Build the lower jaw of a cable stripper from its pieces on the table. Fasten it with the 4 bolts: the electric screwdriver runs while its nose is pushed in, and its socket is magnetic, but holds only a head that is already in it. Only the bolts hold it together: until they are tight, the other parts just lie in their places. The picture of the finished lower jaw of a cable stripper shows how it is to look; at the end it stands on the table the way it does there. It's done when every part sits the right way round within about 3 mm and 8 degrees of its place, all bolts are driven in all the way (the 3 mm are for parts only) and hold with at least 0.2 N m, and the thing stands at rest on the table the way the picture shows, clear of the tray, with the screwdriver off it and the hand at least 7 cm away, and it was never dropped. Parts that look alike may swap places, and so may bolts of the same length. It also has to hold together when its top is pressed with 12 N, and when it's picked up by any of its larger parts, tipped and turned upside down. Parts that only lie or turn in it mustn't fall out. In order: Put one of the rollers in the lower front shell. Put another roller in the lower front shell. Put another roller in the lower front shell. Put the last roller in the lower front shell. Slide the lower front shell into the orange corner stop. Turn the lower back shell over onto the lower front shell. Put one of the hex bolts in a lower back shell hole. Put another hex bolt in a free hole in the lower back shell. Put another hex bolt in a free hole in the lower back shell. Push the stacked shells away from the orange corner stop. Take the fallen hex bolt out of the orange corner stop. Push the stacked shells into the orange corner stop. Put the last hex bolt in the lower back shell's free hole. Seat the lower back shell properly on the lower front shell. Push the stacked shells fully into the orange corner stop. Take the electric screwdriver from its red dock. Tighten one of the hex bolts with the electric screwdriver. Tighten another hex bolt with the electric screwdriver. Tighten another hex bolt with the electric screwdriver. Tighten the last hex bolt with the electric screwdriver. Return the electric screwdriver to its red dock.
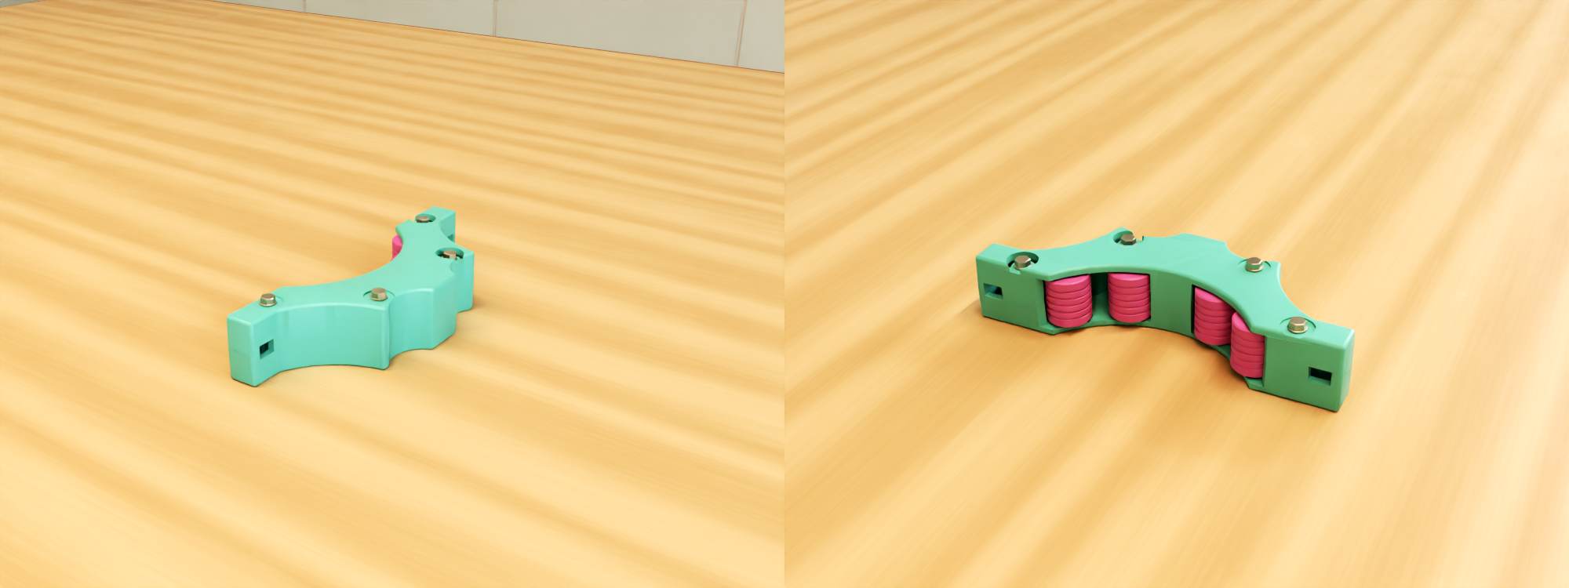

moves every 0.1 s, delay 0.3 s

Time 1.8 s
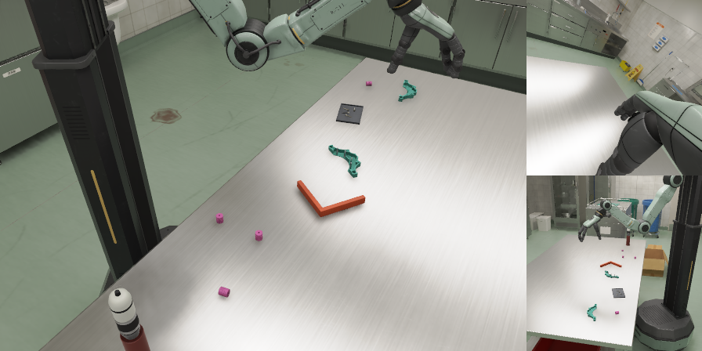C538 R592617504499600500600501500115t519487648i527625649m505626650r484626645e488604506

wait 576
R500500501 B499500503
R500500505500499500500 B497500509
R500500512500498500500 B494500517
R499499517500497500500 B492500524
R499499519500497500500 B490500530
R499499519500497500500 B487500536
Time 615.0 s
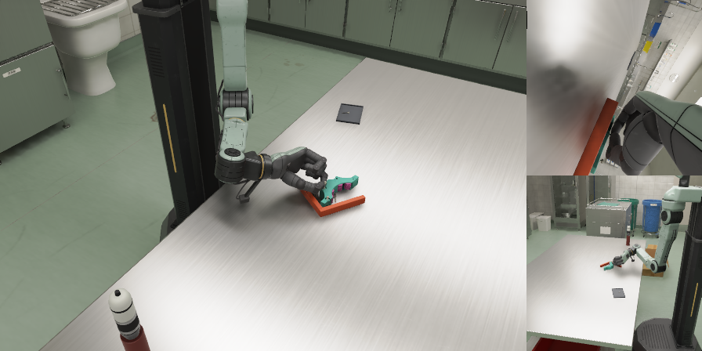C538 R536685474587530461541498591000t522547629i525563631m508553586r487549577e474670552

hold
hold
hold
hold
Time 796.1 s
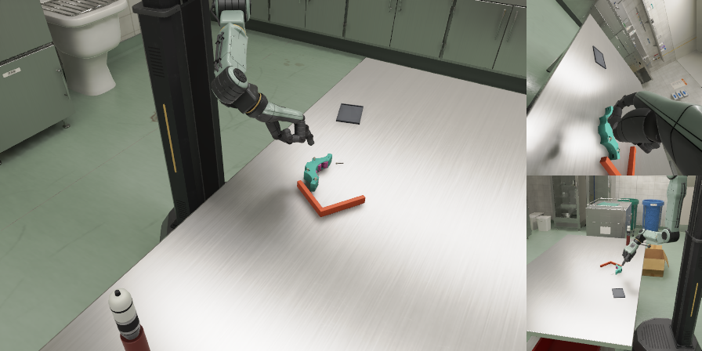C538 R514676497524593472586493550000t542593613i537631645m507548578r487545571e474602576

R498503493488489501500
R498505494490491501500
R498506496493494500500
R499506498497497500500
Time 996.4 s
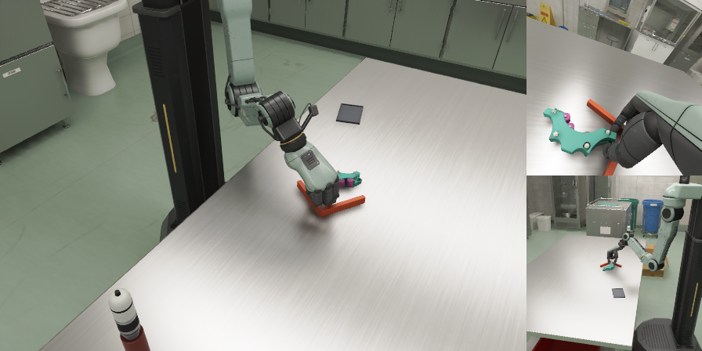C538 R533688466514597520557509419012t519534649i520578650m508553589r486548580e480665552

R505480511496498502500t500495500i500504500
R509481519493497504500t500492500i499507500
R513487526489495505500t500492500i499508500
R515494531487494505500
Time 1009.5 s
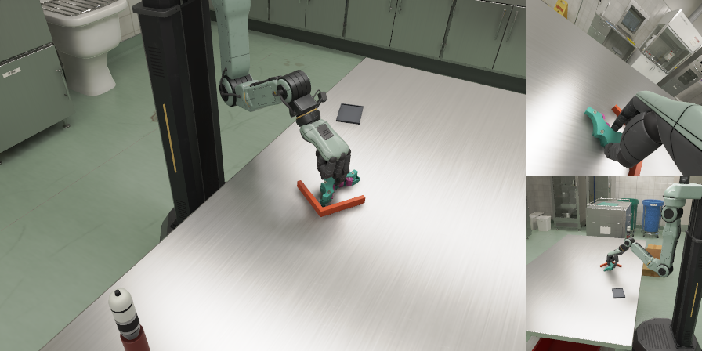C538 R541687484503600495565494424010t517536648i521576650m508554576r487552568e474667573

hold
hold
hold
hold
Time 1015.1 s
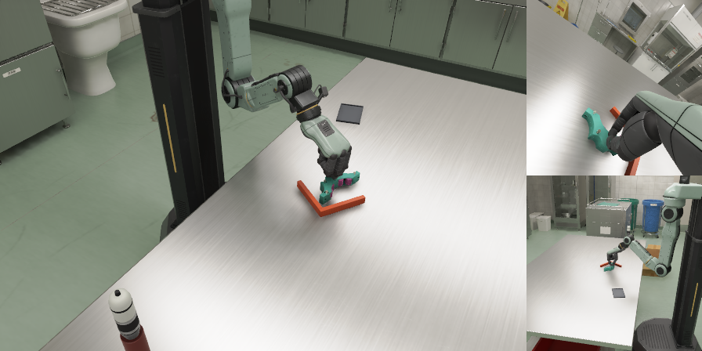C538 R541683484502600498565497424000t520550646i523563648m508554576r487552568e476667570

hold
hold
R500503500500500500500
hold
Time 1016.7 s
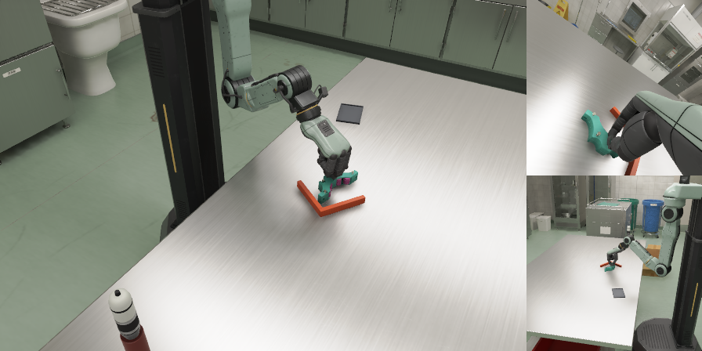C538 R541684484502600498565497424000t519550646i523563648m508554576r487552568e476667570

hold
hold
hold
hold
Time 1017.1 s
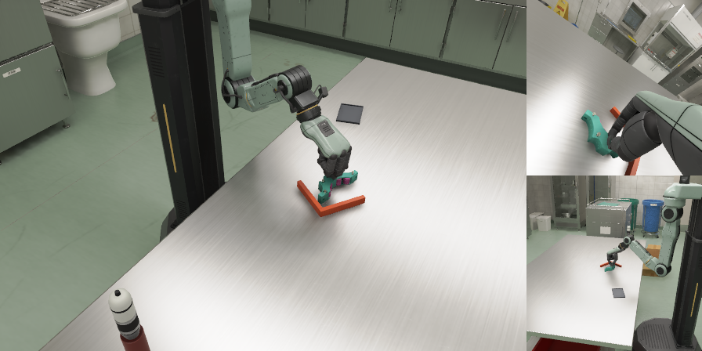C538 R541684484502600498565497424000t519550646i523563647m508554576r487552568e476667570

hold
hold
hold
hold
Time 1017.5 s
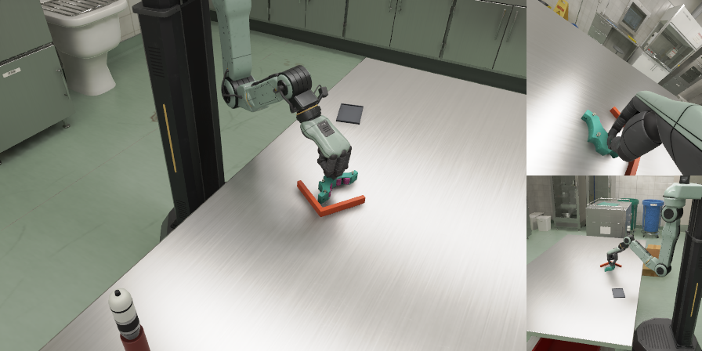C538 R541684484502600498565497424000t519550646i523563647m508554576r487552568e476667570

hold
hold
hold
hold
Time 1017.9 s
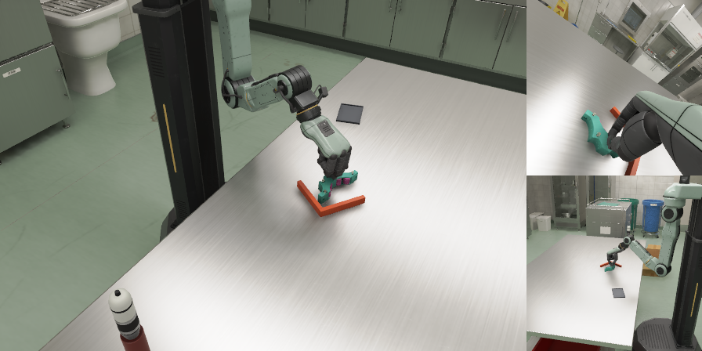C538 R541683484502600498565497424000t519550646i523563648m508554576r487552568e476667570

hold
hold
hold
hold
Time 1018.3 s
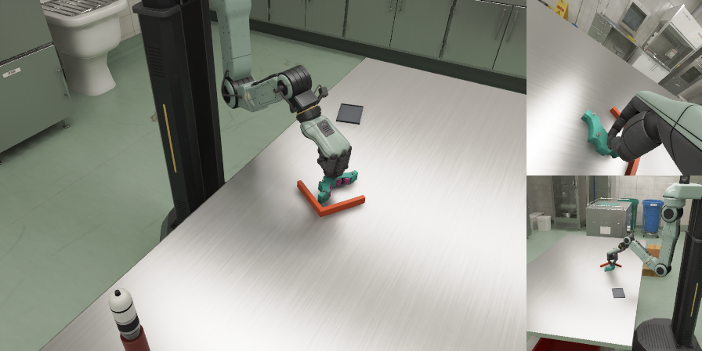C538 R541684484502600498565497424000t519550646i523563647m508554576r487552568e476667570

hold
hold
hold
hold
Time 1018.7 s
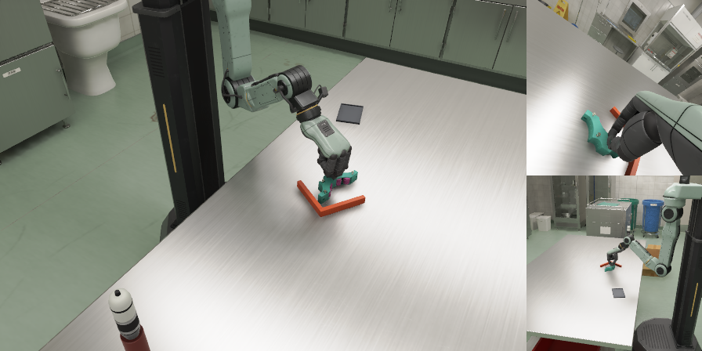C538 R541683484502600498565497424000t519550646i523563648m508554576r487552568e476667570

hold
hold
hold
hold
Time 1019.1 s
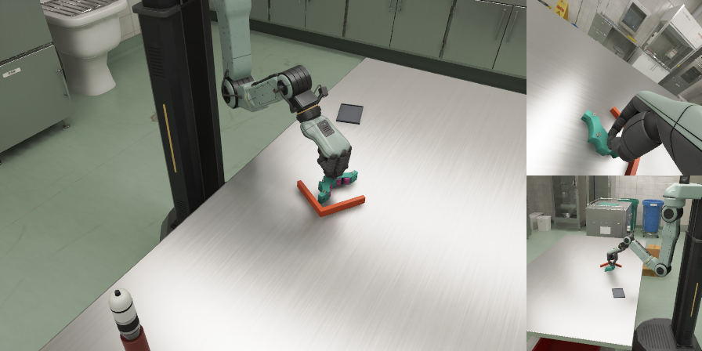C538 R541683484502600498565497424000t519550646i523563648m508554576r487552568e476667570

hold
hold
hold
hold
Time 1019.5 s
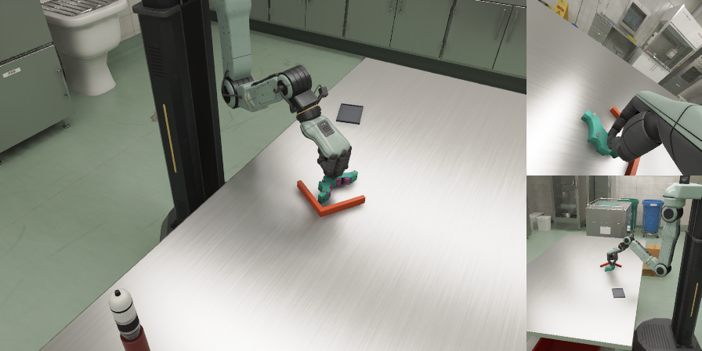C538 R541683484502600498565497424000t519550646i523563648m508554576r487552568e476667570

hold
hold
hold
hold
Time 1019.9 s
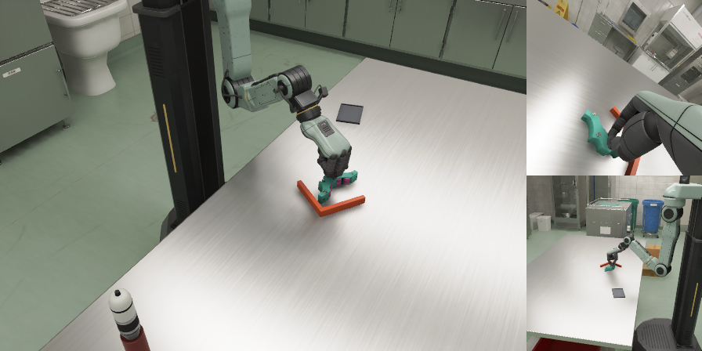C538 R541684484502600498565497424000t519551646i523563647m508554576r487552568e476667570

hold
hold
hold
hold
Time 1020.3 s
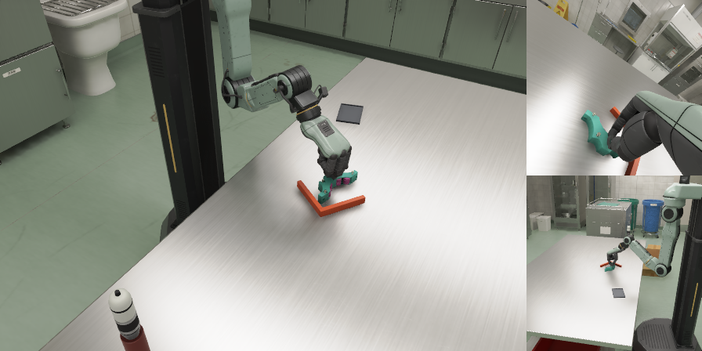C538 R541684484502600498565497424000t519551646i523563647m508554576r487552568e476667570

hold
hold
hold
hold
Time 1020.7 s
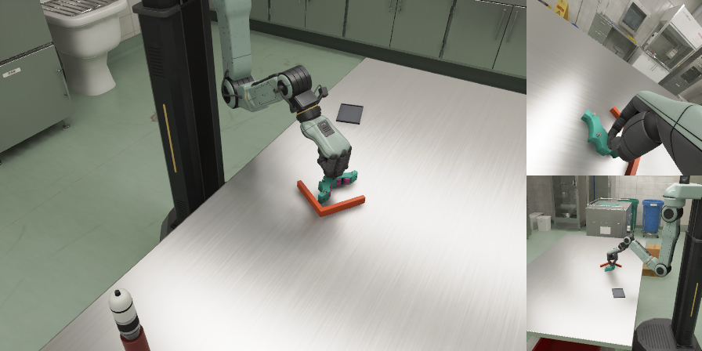C538 R541684484502600498565497424000t519550646i523563648m508554576r487552568e476667570

hold
hold
hold
hold
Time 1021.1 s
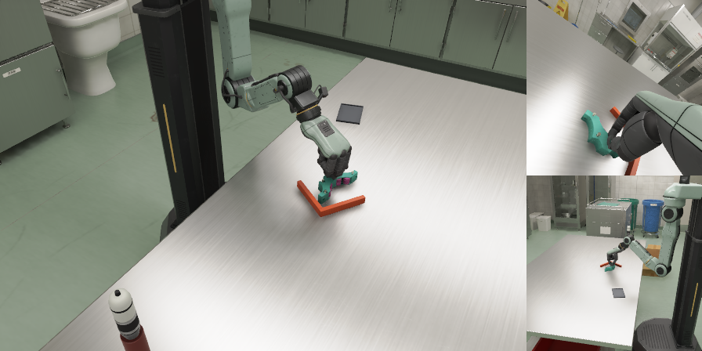C538 R541684484502600498565497424000t519550646i523563647m508554576r487552568e476667570

hold
hold
hold
hold
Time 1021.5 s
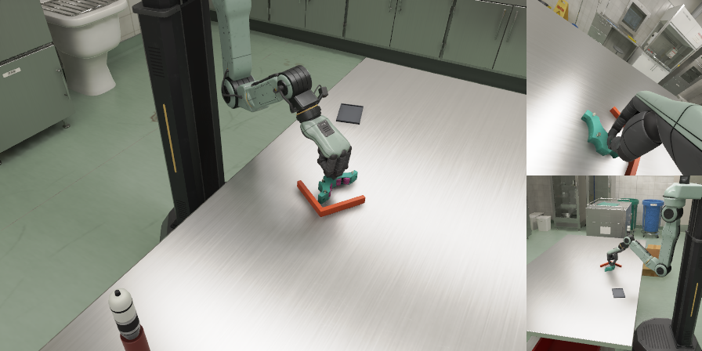C538 R541684484502600498565497424000t519550646i523563647m508554576r487552568e476667570

hold
hold
hold
hold
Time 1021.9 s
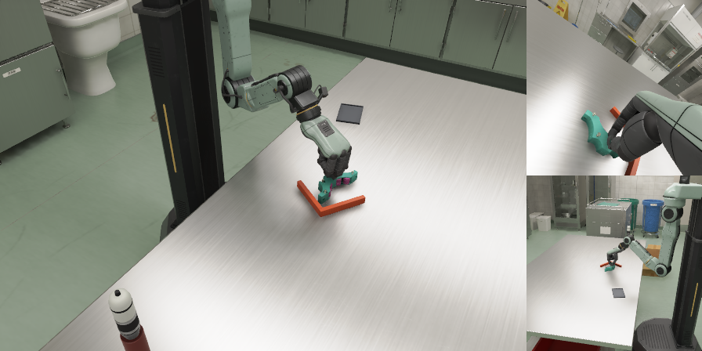C538 R541684484502600498565497424000t519550646i523563647m508554576r487552568e476667570

hold
hold
hold
hold
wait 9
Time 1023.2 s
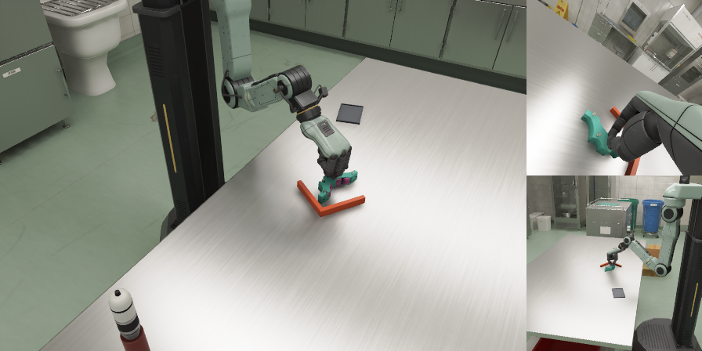C538 R541684484502600498565497424000t519550646i523563647m508554576r487552568e476667570

hold
hold
hold
hold
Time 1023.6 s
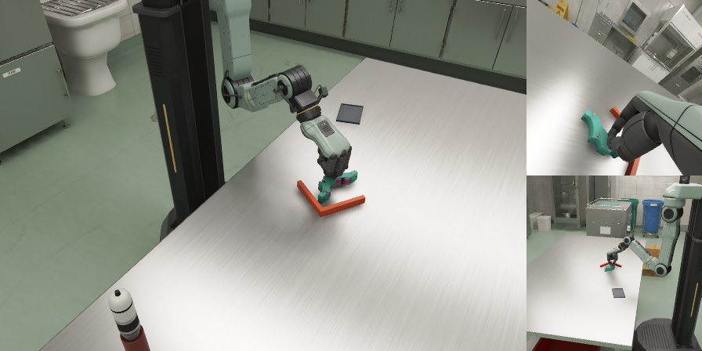C538 R541684484502600498565497424000t519550646i523563647m508554576r487552568e476667570

hold
hold
hold
hold
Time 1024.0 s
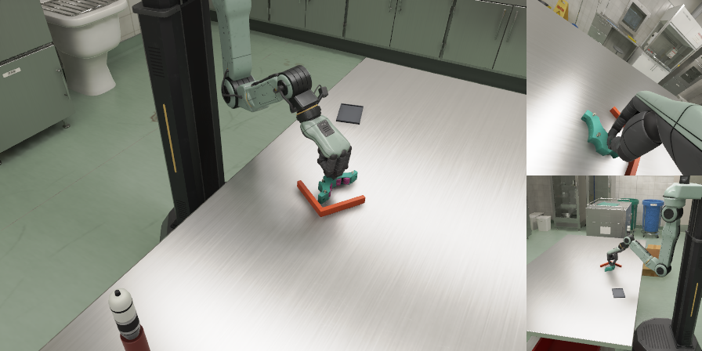C538 R541683484502600498565497424000t519550646i523563648m508554576r487552568e476667570

hold
hold
hold
hold
